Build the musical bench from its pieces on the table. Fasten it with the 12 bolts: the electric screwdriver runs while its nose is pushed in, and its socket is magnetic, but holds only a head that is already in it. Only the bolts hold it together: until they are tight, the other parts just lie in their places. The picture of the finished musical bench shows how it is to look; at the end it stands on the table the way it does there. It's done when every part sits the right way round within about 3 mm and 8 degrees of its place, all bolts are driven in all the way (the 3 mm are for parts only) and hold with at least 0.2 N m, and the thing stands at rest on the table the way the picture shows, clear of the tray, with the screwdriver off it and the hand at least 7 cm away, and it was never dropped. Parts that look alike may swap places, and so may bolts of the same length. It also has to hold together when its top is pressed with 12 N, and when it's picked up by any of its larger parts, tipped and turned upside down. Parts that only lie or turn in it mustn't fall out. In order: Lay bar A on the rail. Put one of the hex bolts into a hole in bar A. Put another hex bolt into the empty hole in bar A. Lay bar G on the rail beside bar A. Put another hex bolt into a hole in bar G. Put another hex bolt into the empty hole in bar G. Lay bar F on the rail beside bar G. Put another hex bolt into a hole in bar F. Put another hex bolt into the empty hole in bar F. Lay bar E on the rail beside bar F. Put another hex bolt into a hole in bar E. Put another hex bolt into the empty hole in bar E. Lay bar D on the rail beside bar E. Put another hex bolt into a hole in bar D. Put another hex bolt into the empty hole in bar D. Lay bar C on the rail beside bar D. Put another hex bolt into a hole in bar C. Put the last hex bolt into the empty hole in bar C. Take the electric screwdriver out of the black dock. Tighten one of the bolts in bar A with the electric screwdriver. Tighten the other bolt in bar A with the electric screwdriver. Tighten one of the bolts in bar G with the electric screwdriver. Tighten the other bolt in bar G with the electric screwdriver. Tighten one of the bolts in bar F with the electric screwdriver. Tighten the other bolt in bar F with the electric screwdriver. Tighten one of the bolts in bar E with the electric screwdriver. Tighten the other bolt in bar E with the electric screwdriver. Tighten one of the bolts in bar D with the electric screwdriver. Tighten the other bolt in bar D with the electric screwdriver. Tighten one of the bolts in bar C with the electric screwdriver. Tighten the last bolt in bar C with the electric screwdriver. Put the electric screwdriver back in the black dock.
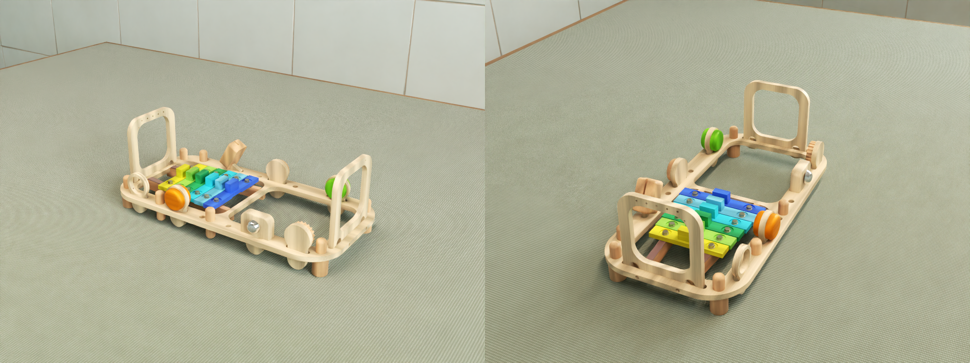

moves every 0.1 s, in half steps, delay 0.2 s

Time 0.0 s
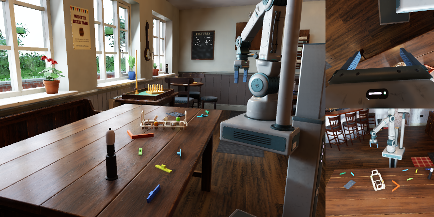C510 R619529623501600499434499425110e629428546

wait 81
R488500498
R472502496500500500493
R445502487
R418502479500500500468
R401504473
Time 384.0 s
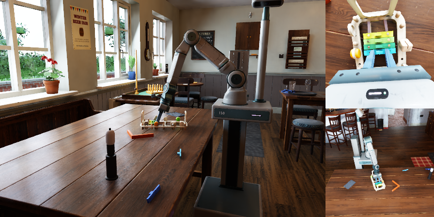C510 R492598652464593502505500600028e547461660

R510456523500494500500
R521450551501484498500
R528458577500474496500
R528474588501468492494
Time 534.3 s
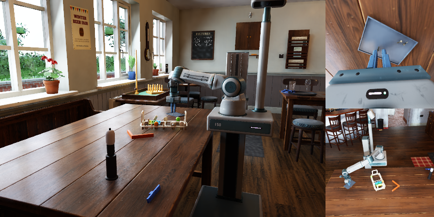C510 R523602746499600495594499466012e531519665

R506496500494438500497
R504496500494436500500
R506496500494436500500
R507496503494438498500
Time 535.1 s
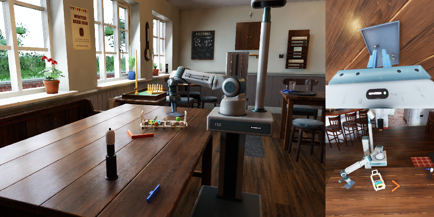C510 R526600747510599488580499560013e535520670

R503496503496438494500
R502496505498438495500
R500496504498438495500
R499496502498438495500
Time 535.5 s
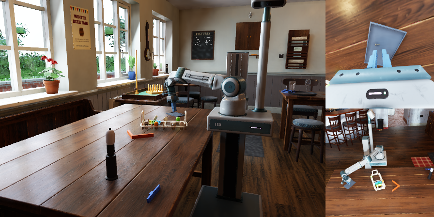C510 R527600748517598491550499587013e535520670

R499496504498438493500
R499496504500438494500
R500498506500436494500
R500498504503436493500
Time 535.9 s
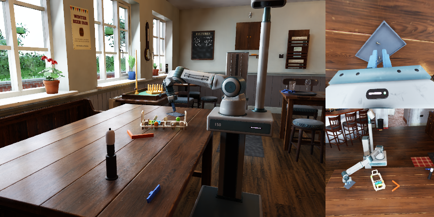C510 R527599749524597499506500600013e532519666

R499496504503438493500
R495494502502440494500
R494496504502442494500
R497498503504448495500
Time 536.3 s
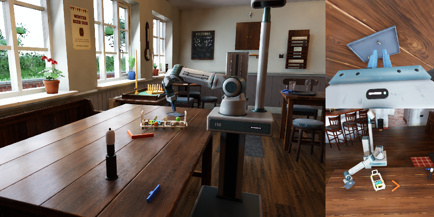C510 R526598750526596513455500589013e527514659

R496500500503456497500
R497502501503468499500
R499502502503480499500
R500500500501490498500
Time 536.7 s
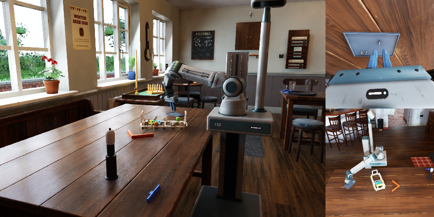C510 R525598751521595524426499568013e525509655

hold
R500500500500498500500
hold
hold
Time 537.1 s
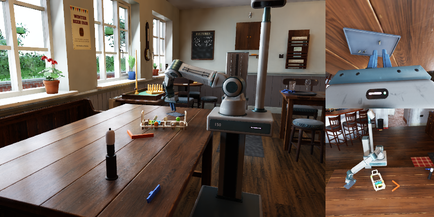C510 R525598751520594526422500562013e525508654

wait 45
R500500500503500499500
R498502499506502496500
R497504497513502490500
R498506495520502482500
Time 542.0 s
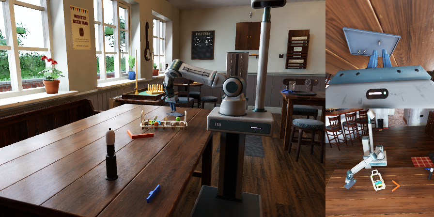C510 R525598751520594527422499562013e525508654

R497504492526504478500
R497504492528504477500
R496504494531504475500
R498506495528504477500e472584444
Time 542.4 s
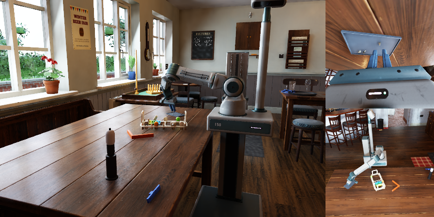C510 R525599750531587538423500564013e519515646

R497506497526502478500e480590452
R499504497520502482500
R497502497516502487500e495558474
R498502499510500491500
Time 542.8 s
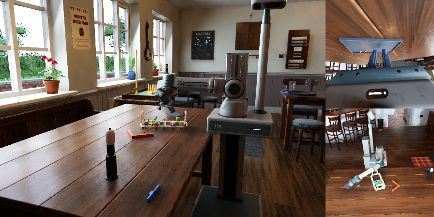C510 R524600749547569555424500565013e512535633

R498510499507500494500
R499510502
R499510502
R500508500
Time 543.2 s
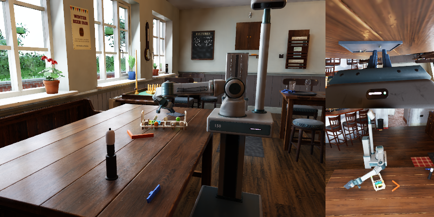C510 R524601749551562559425500566013e512542631

R500508500
R500506500
R502506501
R501506498
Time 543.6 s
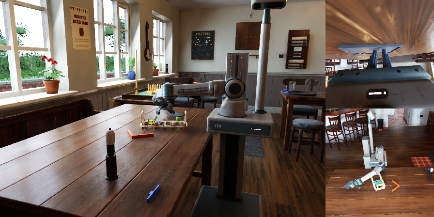C510 R523603749551562559425499566013e512543631

hold
hold
R500504500500500500496
hold
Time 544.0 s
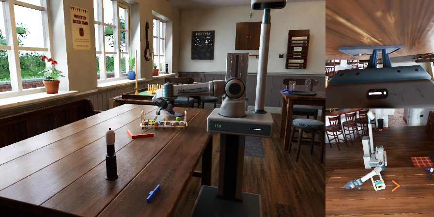C510 R523603749551562559425499566013e512543631

R501504498498500499497
hold
hold
hold
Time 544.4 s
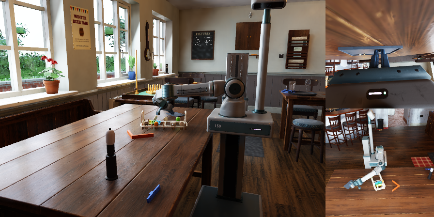C510 R523603749552562559425500566006e512543631

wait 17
R500500500
R501486498499502502500e499500497
R500464496499504504500
R499432487493512506500e496460499
R498410478487518512500
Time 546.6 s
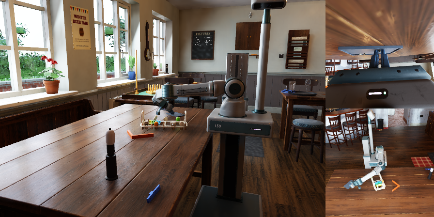C510 R523601749552563558425500566006e512542630

R498402471478524524500
R496406466469526535500
R496424460464526544500
R495436457464526548500
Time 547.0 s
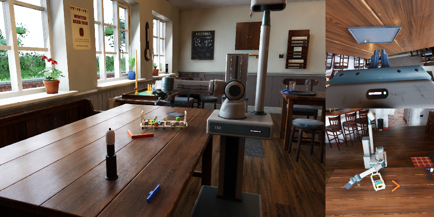C510 R523583744550575543435499576006e514522634

R496442455468526550500
R496448455470526551500e540400520
R499452448471526553500
R500456440476530551500e547396495
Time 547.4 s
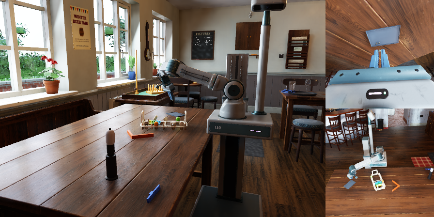C510 R522572736529594518449499586006e520504638

R501456421483534545500
R497454409488536536500
R493462403491538529500
R490474404495536524500
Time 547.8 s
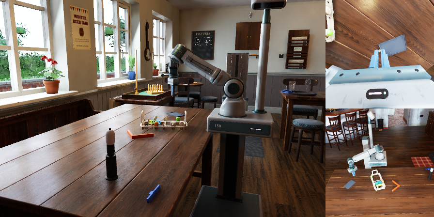C510 R521562722494600500469499595006e529483636

R488490403497530518500e517454410
R490506408498524510500
R492524433498518506500
R497532458499512502500
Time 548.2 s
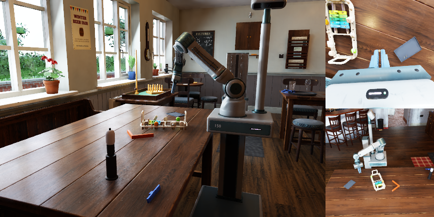C510 R519556702475597500495499600006e534469618

R500530478500508500500
R500520489
R501508498
hold
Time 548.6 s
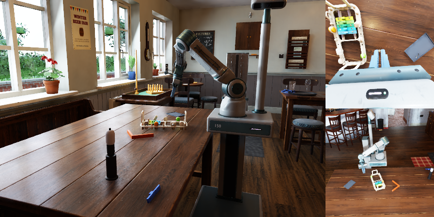C510 R518562691473596502505499600006e534468609

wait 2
R500500500
R500502500
Re494496504
Re489488506
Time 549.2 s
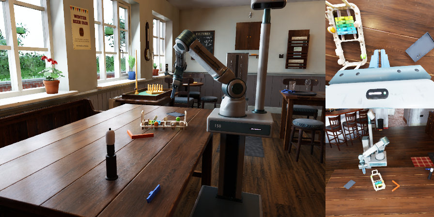C510 R518563691473596502505499600006e534468609

Re487482510
Re487482510
Re490482509
R500498500
